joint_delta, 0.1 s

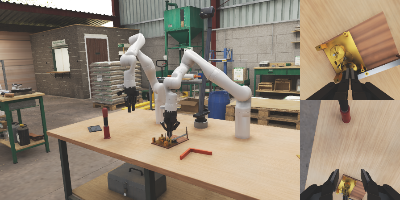R joints -17 27 -39 97 19 63 -100, 480 -251 975, 0 0 -100, -95 -31 0, 52. L joints 81 56 70 104 -63 63 -45, 424 11 834, 6 -6 -100, -84 53 -8, 2. Camera 1568 829 1297, -75 -63 -18, -64 77 -5

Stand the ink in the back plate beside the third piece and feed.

L494507497475520518495498
